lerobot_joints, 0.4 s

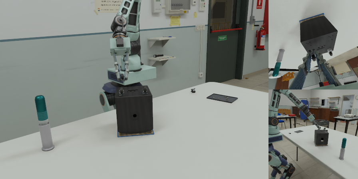R joints -15 12 -62 125 -114 -20 -68, 452 -337 993, 55 -34 -76, 53 85 1, 19. Torso joints 280. Base. Camera 1296 -863 1216, -79 55 -28, 58 81 -5
{"j1.pos": -14.8, "j2.pos": 12.3, "j3.pos": -62.3, "j4.pos": 124.5, "j5.pos": -113.8, "j6.pos": -20.1, "j7.pos": -68.3, "grip.pos": 14, "t1.pos": 279.8, "forward.pos": 0.0, "left.pos": 0.0, "turn_left.pos": 0.0}

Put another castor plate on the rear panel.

{"j1.pos": -8.8, "j2.pos": 14.3, "j3.pos": -57.1, "j4.pos": 125.8, "j5.pos": -104.8, "j6.pos": -19.5, "j7.pos": -78.5, "grip.pos": 0, "t1.pos": 279.8, "forward.pos": -0.1, "left.pos": 0.2, "turn_left.pos": 0.0}
